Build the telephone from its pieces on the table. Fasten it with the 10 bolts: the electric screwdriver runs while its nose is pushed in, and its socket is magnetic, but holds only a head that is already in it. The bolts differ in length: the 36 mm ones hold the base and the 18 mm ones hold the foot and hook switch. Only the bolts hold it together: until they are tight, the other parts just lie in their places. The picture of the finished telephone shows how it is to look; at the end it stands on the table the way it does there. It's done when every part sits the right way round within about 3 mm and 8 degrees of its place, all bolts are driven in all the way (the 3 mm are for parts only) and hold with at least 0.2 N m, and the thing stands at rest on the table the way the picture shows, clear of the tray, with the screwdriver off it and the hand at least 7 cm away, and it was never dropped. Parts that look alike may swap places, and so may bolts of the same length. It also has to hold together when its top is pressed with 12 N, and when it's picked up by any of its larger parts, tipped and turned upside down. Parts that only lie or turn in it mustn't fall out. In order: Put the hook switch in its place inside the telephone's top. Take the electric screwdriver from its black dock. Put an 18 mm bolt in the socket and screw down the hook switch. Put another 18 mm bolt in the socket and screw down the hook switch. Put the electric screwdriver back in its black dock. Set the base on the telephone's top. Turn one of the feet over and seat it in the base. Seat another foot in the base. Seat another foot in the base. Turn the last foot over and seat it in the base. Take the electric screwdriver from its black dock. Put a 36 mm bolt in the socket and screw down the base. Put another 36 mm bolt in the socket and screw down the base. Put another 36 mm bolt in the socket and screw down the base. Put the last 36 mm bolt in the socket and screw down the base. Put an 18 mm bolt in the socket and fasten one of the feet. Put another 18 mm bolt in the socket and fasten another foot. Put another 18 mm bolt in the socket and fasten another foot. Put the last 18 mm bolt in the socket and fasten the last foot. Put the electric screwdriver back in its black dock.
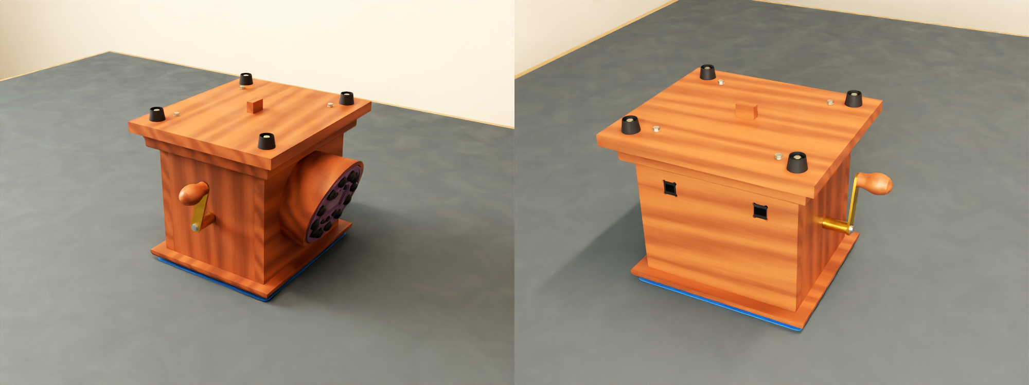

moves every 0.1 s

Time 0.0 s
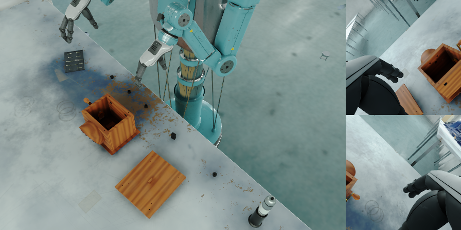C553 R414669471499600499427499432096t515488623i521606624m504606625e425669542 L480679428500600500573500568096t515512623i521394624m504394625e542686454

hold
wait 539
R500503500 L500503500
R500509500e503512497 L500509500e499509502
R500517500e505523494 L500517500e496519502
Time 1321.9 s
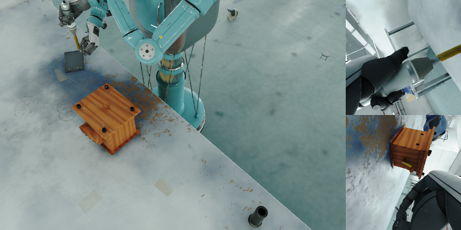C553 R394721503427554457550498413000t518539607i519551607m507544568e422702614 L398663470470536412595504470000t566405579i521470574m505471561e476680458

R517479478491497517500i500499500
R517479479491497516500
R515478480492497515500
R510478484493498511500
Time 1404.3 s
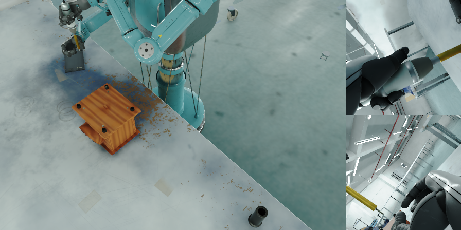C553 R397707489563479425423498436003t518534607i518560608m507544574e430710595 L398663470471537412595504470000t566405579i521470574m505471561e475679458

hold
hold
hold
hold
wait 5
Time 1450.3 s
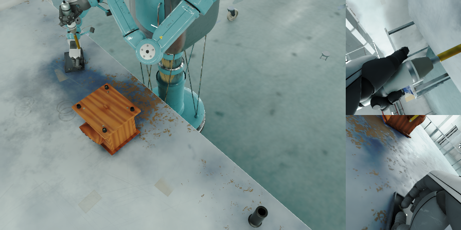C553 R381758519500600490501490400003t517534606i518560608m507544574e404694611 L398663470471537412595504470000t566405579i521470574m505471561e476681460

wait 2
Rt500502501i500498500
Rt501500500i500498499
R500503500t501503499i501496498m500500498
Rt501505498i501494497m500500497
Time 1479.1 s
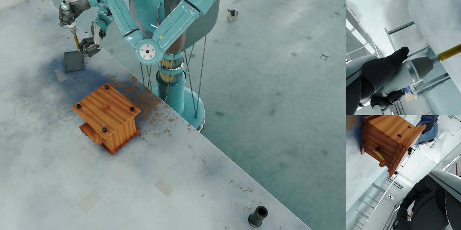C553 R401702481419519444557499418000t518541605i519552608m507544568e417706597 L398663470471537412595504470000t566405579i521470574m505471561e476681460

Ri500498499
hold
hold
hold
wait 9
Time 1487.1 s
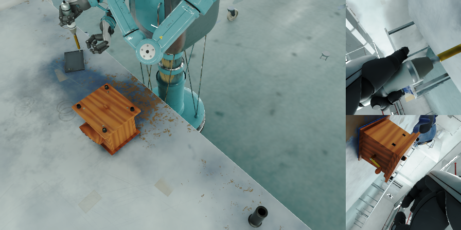C553 R409702487419519445556498417003t518534607i518560608m506543574e425707602 L398663470471537412595504470000t566405579i521470574m505471561e476681460

hold
hold
hold
hold
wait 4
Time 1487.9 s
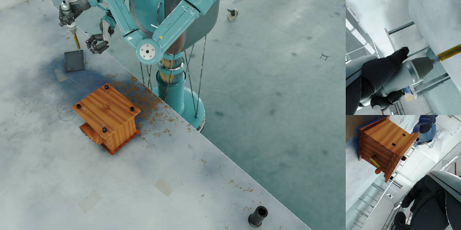C553 R409702487419519445556498417003t518534607i518560608m506543574e425707602 L398663470471537412595504470000t566405579i521470574m505471561e476681460

hold
hold
hold
hold
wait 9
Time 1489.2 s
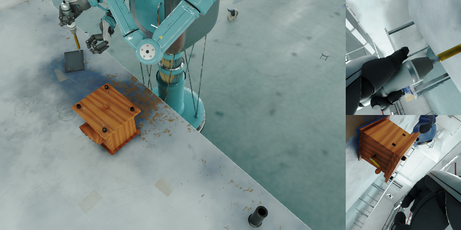C553 R409702487419519445556498417003t518534607i518560608m506543574e425707602 L398663470471537412595504470000t566405579i521470574m505471561e476681460

hold
hold
hold
hold
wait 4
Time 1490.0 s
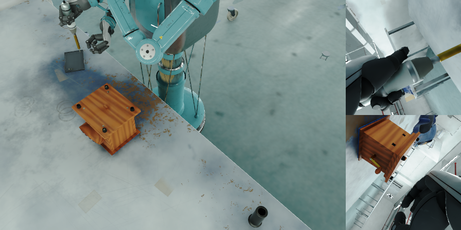C553 R409702487419519445556498417003t518534607i518560608m506543574e425707602 L398663470471537412595504470000t566405579i521470574m505471561e476681460

hold
hold
hold
hold
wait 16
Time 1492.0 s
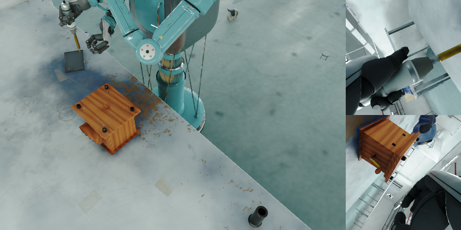C553 R409702487419519445556498417003t518534607i518560608m506543574e425707602 L398663470471537412595504470000t566405579i521470574m505471561e476681460

hold
hold
hold
hold
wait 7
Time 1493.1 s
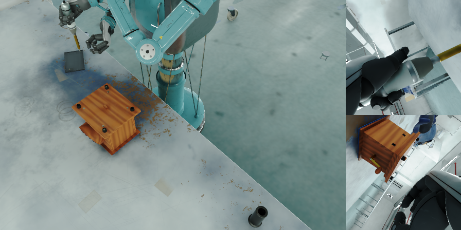C553 R409702487419519445556498417003t518534607i518560608m506543574e425707602 L398663470471537412595504470000t566405579i521470574m505471561e476681460

hold
hold
hold
hold
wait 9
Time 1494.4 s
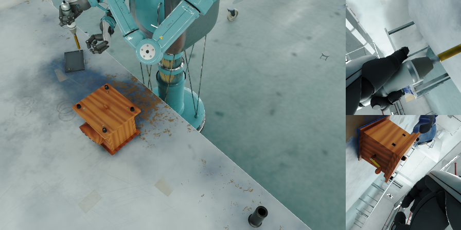C553 R409702487419519445556498417003t518534607i518560608m506543574e425707602 L398663470471537412595504470000t566405579i521470574m505471561e476681460

hold
hold
hold
hold
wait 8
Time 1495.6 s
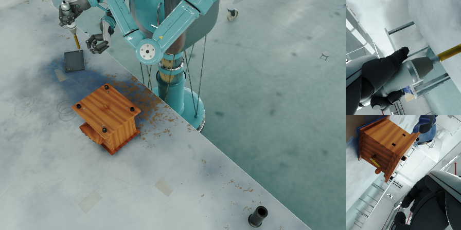C553 R409702487419519445556498417003t518534607i518560608m506543574e425707602 L398663470471537412595504470000t566405579i521470574m505471561e476681460

hold
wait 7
R497502501501500498500 L501500496
R493506503503500496500 L503500491500501500500
R487511505504501492500 L506501481500502500500
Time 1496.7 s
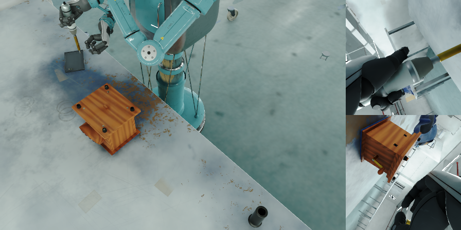C553 R407704488420523445556498417003t518534607i518560608m506543574e423707602 L399663467470537412595504469000t566405579i521470574m505471561e477682459

R481516508506502488500 L508502473501502500500
R477520510507503485500 L511502466501503500500
R475521511508502483500 L514502463500503500500
R475521511508502483500 L516503461500503500500
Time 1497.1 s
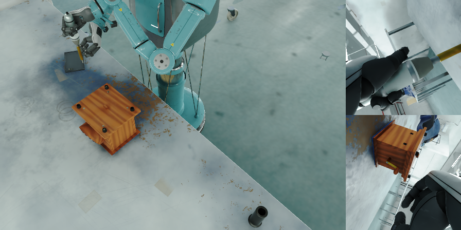C553 R397713492426546451553495415003t518534607i518560608m506543574e414703605 L404664453466537413594505466000t566405579i521470574m505471561e488683450

R476520511507502483500 L518503461500504500500
R477520511507502483500 L520503462500504499500
R477519511507502483500 L522503463500504499500
R477519511507502483500 L524503465501503500500
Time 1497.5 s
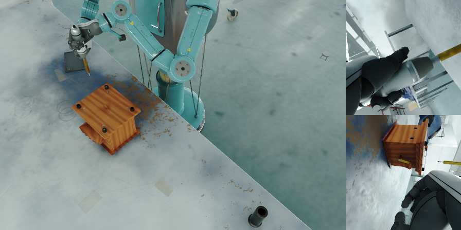C553 R388722496438567459548492413003t518534607i518560608m506543574e403696607 L413666438462537415592504460000t566405579i521470574m505471561e505683439

R479518511507501482500 L527504466501503500500
R480517511507501482500 L529503468500504500500e552487481
R480517511507501482500 L530503469500504500500
R480516512506501482500 L532503471501504500500
